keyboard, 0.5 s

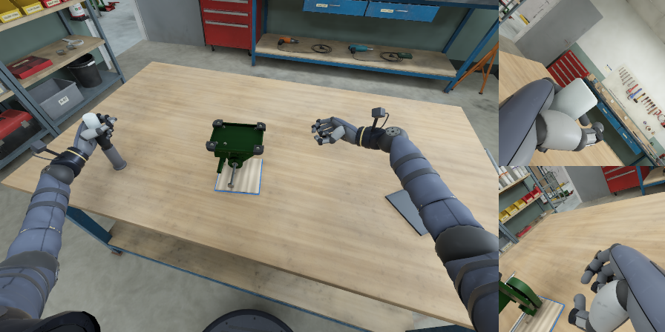R 205 486 536, -90 43 -5, -5 0 100, 7, tips 18 31 107, 18 63 108, 6 43 74, -10 40 66, -22 39 60. L -439 452 568, 83 -8 54, 55 14 -82, 0, tips 32 -35 123, 21 -50 114, 5 -45 101, -8 -35 87, -23 -31 75. Base. Head 7 50. Camera 637, 0 77 64, 100 0 0

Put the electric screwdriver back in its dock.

L> z96 thumb -10 21 -3 index -1 -22 -1 middle 0 -29 5 ring -1 -46 10 little -5 -57 11
